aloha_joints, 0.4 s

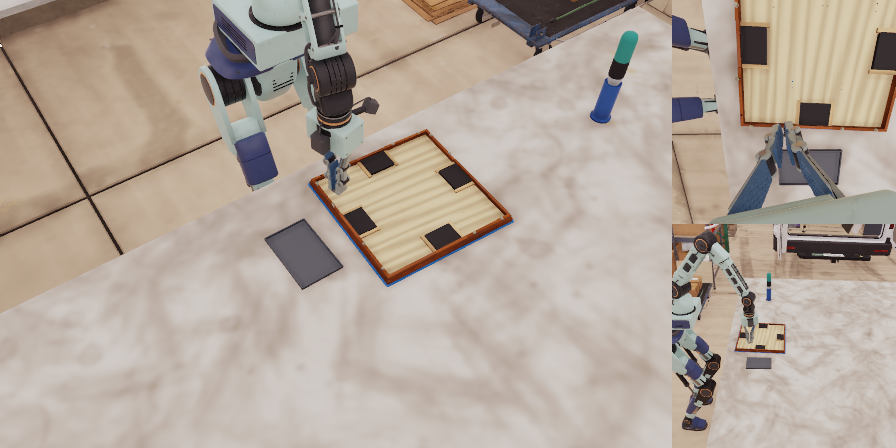R joints 24 32 8 117 -5 31 62, 436 -124 82, 0 2 -100, 97 25 0, 6. Torso joints 343. Base. Camera 1214 -636 1099, -53 34 -78, 56 83 -1
[0.425, 0.561, 0.134, 2.048, -0.094, 0.549, 1.091, 0.05, 0.343, 0.000, 0.000, 0.000]

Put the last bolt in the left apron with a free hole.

[-0.011, 0.542, -0.220, 2.119, -0.105, 0.524, 1.816, 0.03, 0.343, 0.000, 0.000, 0.000]
